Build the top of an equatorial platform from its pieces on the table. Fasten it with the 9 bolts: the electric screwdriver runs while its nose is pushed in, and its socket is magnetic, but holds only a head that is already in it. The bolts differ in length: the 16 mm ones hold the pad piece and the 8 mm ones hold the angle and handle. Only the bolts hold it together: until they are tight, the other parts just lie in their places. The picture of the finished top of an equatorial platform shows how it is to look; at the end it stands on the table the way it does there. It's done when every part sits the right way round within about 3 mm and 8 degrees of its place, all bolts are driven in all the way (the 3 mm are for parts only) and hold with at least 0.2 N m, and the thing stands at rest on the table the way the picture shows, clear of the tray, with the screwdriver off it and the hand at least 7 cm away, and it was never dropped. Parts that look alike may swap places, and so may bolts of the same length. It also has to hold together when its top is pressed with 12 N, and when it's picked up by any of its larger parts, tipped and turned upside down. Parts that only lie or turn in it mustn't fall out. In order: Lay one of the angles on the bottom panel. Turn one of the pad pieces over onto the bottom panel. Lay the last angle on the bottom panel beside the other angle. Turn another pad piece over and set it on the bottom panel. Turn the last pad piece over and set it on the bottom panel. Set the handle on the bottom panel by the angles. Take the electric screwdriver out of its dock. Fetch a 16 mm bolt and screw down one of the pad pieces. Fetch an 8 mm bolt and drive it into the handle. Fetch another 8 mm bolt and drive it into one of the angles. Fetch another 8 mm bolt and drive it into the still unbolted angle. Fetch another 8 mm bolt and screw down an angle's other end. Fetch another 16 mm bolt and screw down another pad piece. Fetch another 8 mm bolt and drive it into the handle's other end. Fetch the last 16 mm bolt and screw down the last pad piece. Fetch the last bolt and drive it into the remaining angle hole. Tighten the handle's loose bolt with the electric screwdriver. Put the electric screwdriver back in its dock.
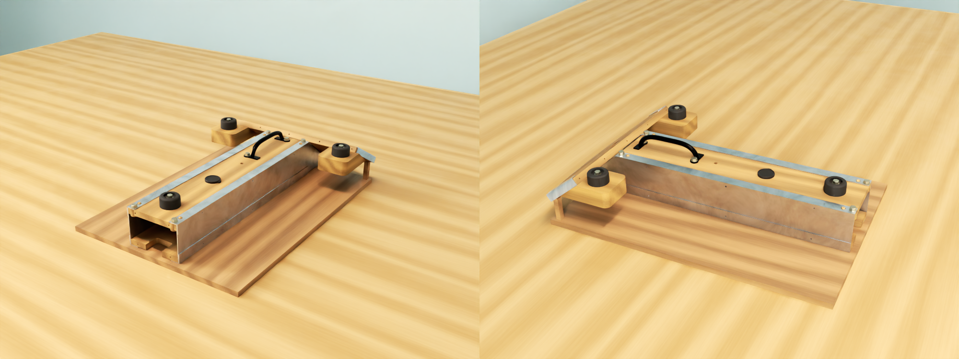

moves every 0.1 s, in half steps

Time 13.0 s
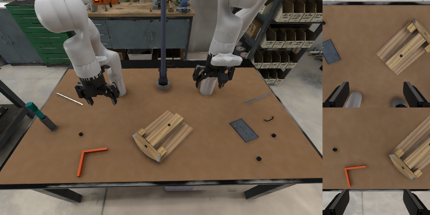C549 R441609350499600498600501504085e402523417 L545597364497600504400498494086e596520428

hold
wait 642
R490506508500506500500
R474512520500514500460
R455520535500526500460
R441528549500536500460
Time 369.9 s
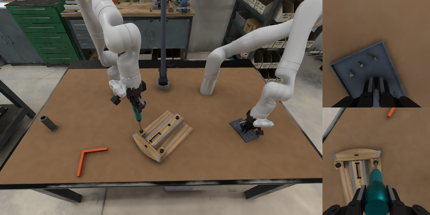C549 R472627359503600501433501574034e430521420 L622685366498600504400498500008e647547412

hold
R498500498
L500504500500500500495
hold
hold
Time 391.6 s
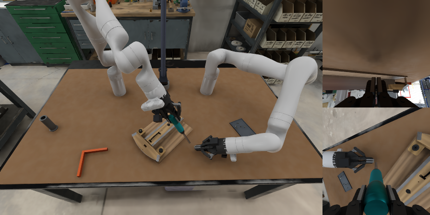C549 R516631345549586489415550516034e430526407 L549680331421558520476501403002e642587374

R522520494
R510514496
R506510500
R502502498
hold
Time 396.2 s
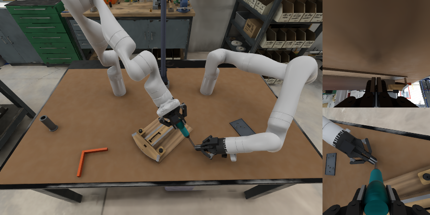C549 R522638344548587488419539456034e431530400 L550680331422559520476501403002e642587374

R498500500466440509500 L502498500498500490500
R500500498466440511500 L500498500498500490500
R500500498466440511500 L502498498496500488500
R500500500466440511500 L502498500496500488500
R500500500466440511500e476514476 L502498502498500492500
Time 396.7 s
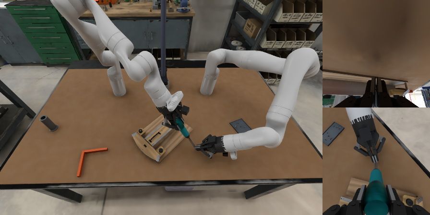C549 R522638344547587487455511411034e425532395 L550679331429568518476500403002e637579374

R500500500466440511500 L500498500
R500500498474454508500
R498500498488478502500
hold
hold
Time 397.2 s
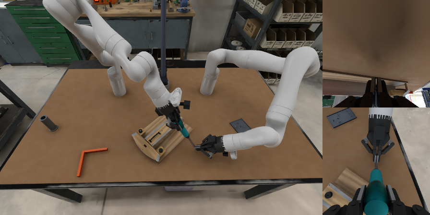C549 R521638344547587487481495402034e421535392 L550679331429568518476501403002e636578374

hold
hold
hold
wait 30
L500500500500500498514
L500500500500500498503
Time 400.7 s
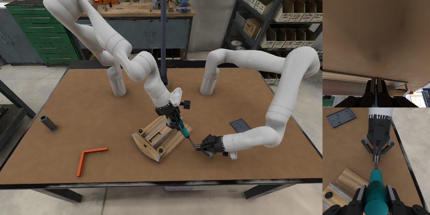C549 R521638344546588487480495402034e422535392 L550679331430569518476501403003e636578374

R496492500 L506494500
R486476504500500502500 L518482498
R470462504500500506500 L538472503502494494497
R456462507504500512500 L560472519508486484500
R444468505506500518500 L579482537514478476500
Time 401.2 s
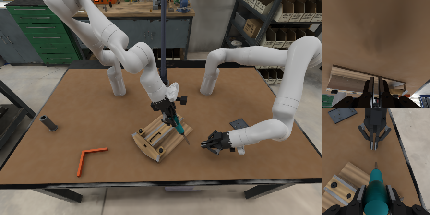C549 R514632346540591489481496402034e419532396 L559673334434573516483506402007e637570379

R440468503506500520500 L591492547518470470500
R440470503506500520500 L593498553517466468500
R440472503506500520500 L593498555515464466500
R442474505506500520500 L593500555513464466500
R444476505506500522500 L593498555511462466500
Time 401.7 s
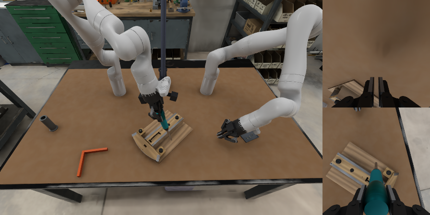C549 R499625347523597494482499402034e419529401 L585673348454588509519519404007e633549395

R444480505506500522500 L595498554509460468500
R442484503506500522500 L591496555507460468500
R442490503506500522500 L593498557505460468500
R444496505506500522500 L591498555501460468500
R448502503504500520500 L593500555501460468500
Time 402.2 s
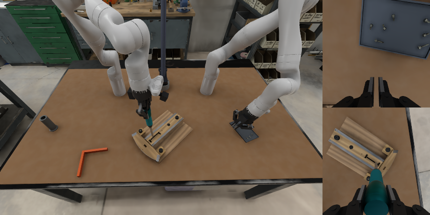C549 R484622348503600500482501402034e421529401 L611672364479598500559513420007e623534409

R460508503504500514500 L593498555500458470500
R474516502504500510500 L585504551498460472500
R486524500502500506500 L571514541496468476500
R494524500 L546524527498480484500
R500516500 L524528514498490490500
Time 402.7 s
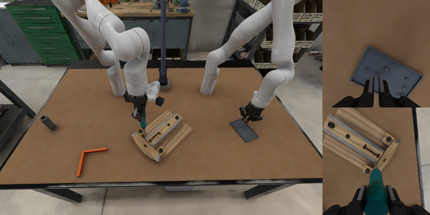C549 R479627348497600502482501402034e422530400 L629675376498600495580498440007e616528415

R500510500 L506526504
L500520500
L498512498
hold
hold
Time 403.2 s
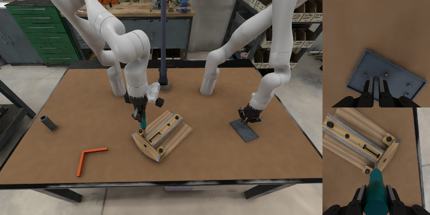C549 R479628348497600502482501402034e422530399 L630678376500600494580497440007e616530411

L500500500
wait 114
L500502500
R500500498 L500512500500502500500
R502502496502500500500 L500524502502504500500
L498526502502504500500
L500518500
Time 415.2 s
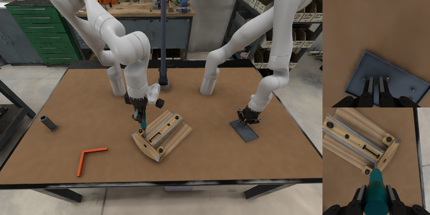C549 R479629348497600503482502402034e423531398 L629682376500600495579497439007e618533408

L500514502
L502512500
hold
hold
hold
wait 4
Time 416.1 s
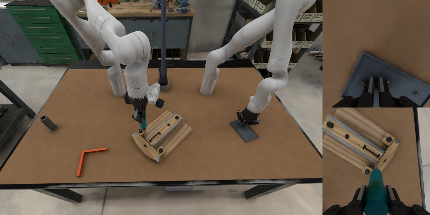C549 R479629348497600503482502402034e423530398 L630685376500600495579497438007e619534406

hold
R500502500
R500504500
R500506500
R500504500
R500502500
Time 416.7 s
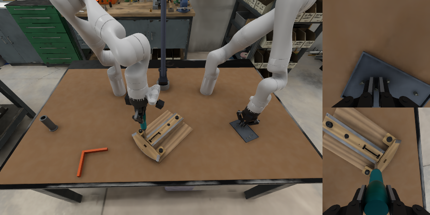C549 R479630348497600503482502402034e423531398 L630684376500600495579497438007e619534406

R500500500
hold
hold
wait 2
Re510498504
hold
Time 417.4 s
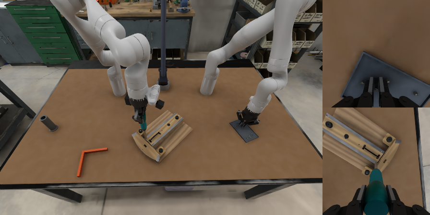C549 R479630348498600503482502402034e423530398 L630685376500600495579497438007e619534406

hold
hold
R500502500 L500502500
R500508500 L500504502
R500516498 L500508502
R500522498
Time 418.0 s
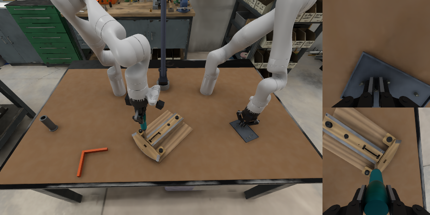C549 R479631348497600503482502402034e423531398 L630685376500600495579497438007e619534405

R500520500
L500506500500500500495
R498520500
R498520500500500500500
hold
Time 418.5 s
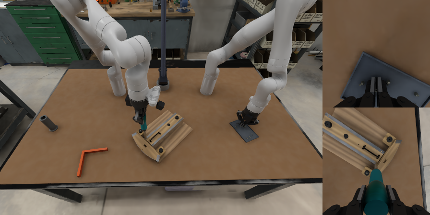C549 R479631348497600503482503402034e423531397 L630685376500600495579497438002e619534406

hold
hold
R498520500
hold
R498520500
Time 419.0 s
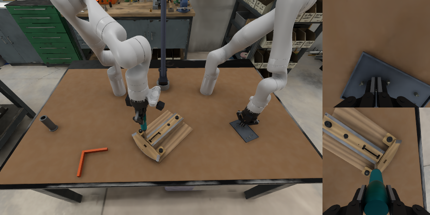C549 R479631348497600503482503402034e424531397 L630685376500600495579497438002e619534406

hold
hold
R498520502
hold
hold
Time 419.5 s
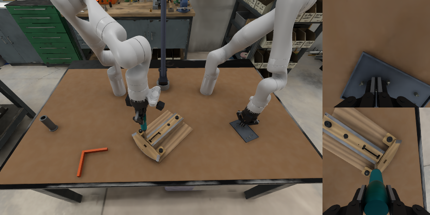C549 R479631348497600503482502402034e424531398 L630685376500600495579497438002e619534406

R498520500
hold
hold
hold
hold
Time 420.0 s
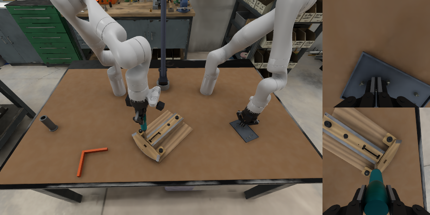C549 R479632348497600503482502402034e424531397 L630685376500600495579497438002e619534406

hold
hold
hold
hold
hold
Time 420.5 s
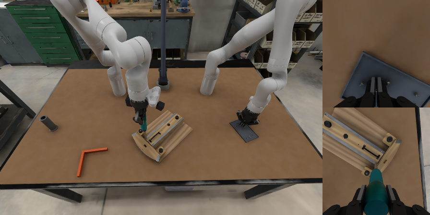C549 R479632348497600503482502402034e424531397 L630685376500600495579497438002e619534406

hold
hold
hold
hold
hold
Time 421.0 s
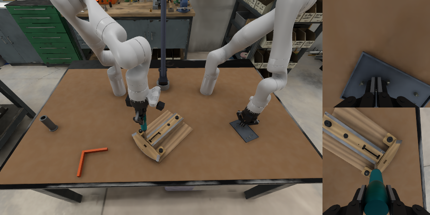C549 R479632348497600503482502402034e424531397 L630685376500600495579497438002e619534406

hold
hold
hold
hold
hold
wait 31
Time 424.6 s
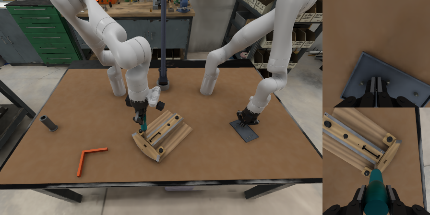C549 R479632348497600503482502402034e424531397 L630685376500600495579497438002e619534406

hold
hold
hold
hold
hold
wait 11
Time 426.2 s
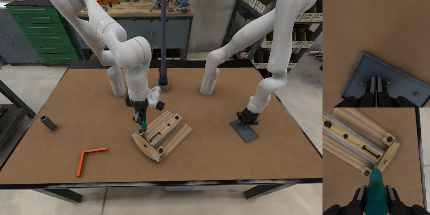C549 R479632348497600503482502402034e424531397 L630685376500600495579497438002e619534406

hold
hold
hold
hold
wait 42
R498514500 L498496502
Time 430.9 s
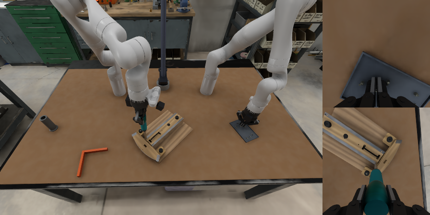C549 R479632348497600503482502402034e424531397 L630685376500600495579497438002e619534406

R500506500 L496480500
R494500498502500498500 L484464496500506504500
R486500496504500492500 L462458489498512510500
R474504494504500486500 L436466483498520518500
R468506493506500482500 L416480475496526522500
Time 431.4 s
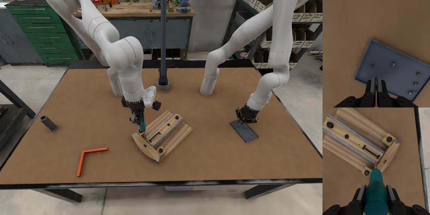C549 R476631347503600505482505402034e419531398 L622677374493600494573501432002e618530413

R462508491506500478500 L406492472494528526500
R458512489508500476500 L402498472492530528500
R458512491508500476500 L402498472490530528500
R464512491506502480500 L402498472488530528500
R470512494506502484500 L400496472486528528500
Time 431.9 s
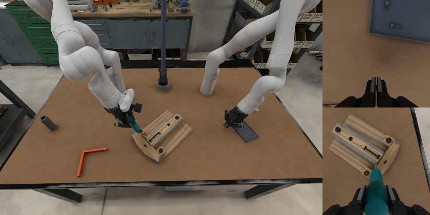C549 R466633344525596510484514402034e401532399 L596676365469595493551510414002e628535411

R480508494504500490500 L400496472484528528500
R488506498502500494500 L400496472484528526500
R494502498 L402496472482526526500
R496498498502500498500 L408496473482524526500e545554465
R496496500 L422496479484520522500
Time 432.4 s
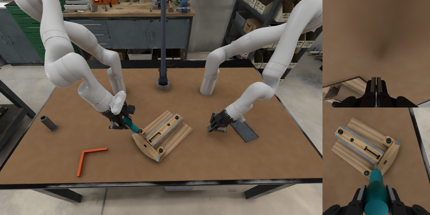C549 R463634343532594512485518403034e396534398 L570675358446584491526506404002e639546403

R498490500 L438498483486516518500
R500482500500498502500 L456498489490510512500
R504470498 L474500492494506508500
R508462502500500498500 L484500496496504504500
R524464506500500496500 L490500496498502504500
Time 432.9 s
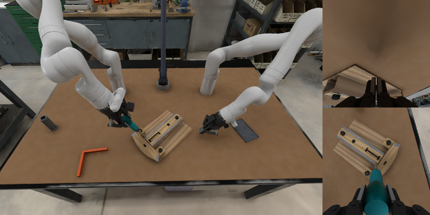C549 R463629343532594512485518403034e397533400 L559675355438577490516500401002e644554399

R548478507500502492500
R566496511500502488500
R574504515500500488500
R574506515500500488500
R574506517500502488500
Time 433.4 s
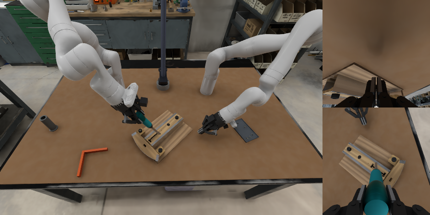C549 R480627346540591512486519403034e400533398 L558675354437577490516500401002e645555398

R572506515500502486500
R574506515500502486500
R574508517500502486500
R574506517498502488500
R574506515498502488500
